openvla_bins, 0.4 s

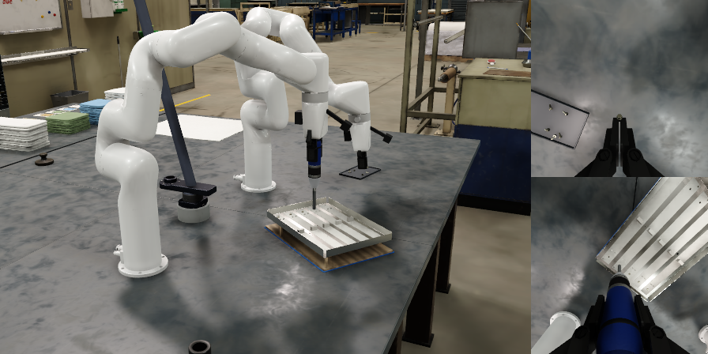R 144 -75 1622, 2 95 32, -35 30 -88, 38. L 342 -53 1956, 12 95 30, -30 32 -90, 2. Camera 1432, -1 -95 -32

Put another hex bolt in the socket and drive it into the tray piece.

128 128 128 128 128 128 3 122 133 98 119 223 144 0
